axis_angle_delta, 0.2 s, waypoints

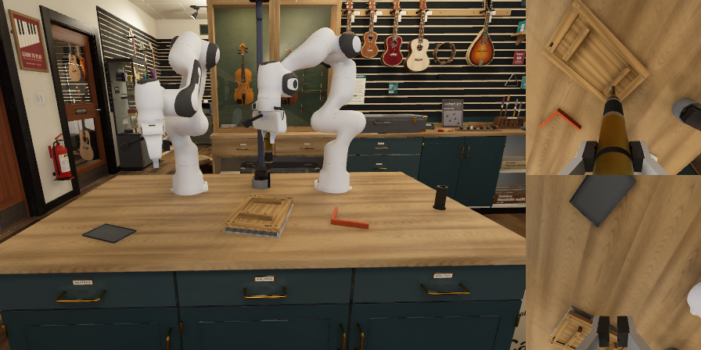R 439 -379 228, 0 0 -100, -94 -34 0, 7. L 326 26 294, 1 -1 -100, -89 -46 0, 31. Camera 1476 -19 463, -97 2 -26, 2 100 -1

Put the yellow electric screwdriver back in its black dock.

right position: 0.0 0.0 0.1; gripper: 0.9
left position: 3.8 9.0 2.1; rotation: 0.41 0.01 0.91 0.2; gripper: 0.0
